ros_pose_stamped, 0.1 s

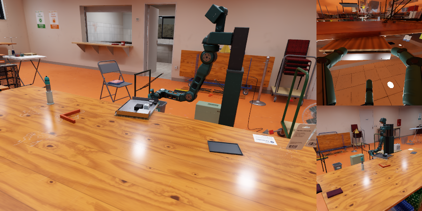R 461 190 17, -20 96 17, -83 -26 49, 119, tips 0 -68 152, 59 34 153, -59 34 152. Base. Camera -119 1546 494, 33 -88 -34, -93 -37 5
pose: {position: {x: 0.4608, y: 0.1901, z: 0.0171}, orientation: {x: -0.377, y: 0.520, z: 0.700, w: 0.313}}
gripper: {position: 0.1195}
thumb: {thumb_x: 0.0000, thumb_y: -0.0683, thumb_z: 0.1525}
index: {index_x: 0.0588, index_y: 0.0339, index_z: 0.1527}
middle: {middle_x: -0.0588, middle_y: 0.0339, middle_z: 0.1523}
base: {forward: 0.0000, left: 0.0000, turn_left: 0.000}

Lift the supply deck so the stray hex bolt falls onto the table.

pose: {position: {x: 0.4649, y: 0.2030, z: 0.0171}, orientation: {x: -0.372, y: 0.524, z: 0.697, w: 0.319}}
gripper: {position: 0.1196}
thumb: {thumb_x: 0.0000, thumb_y: -0.0679, thumb_z: 0.1528}
index: {index_x: 0.0592, index_y: 0.0340, index_z: 0.1527}
middle: {middle_x: -0.0589, middle_y: 0.0343, middle_z: 0.1522}
